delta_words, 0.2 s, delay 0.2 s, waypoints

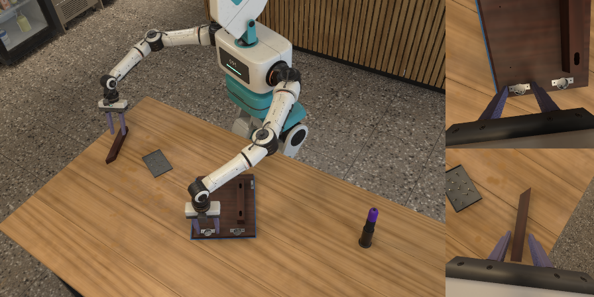R -662 1422 1460, -5 95 -30, -99 0 17, 48. L -208 1450 895, 0 100 0, 100 0 -3, 66. Base. Camera 1479, -8 74 67, 99 10 0

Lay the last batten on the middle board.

R up 1 L up 8 near 4 tipaway 0 B500500501
